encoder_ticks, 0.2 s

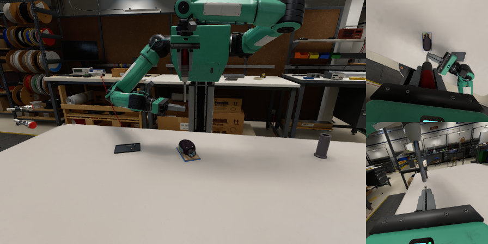R joints 24 39 -43 108 -60 47 -74, 491 -37 951, 0 100 -10, 100 0 0, 2. L joints 103 16 -88 103 -77 93 -77, 489 -27 1119, 0 0 -100, 26 -97 0, 30. Torso joints 661. Base. Camera 1291 103 1170, -93 -16 -33, -17 99 0
2324,2492,1564,3279,1363,2584,1207,2,3214,2231,1052,3223,1172,3108,1168,30,661,0,0,2048

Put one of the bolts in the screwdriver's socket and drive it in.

2324,2492,1564,3279,1363,2584,1207,0,3210,2229,1049,3224,1168,3105,1169,0,661,0,0,2048
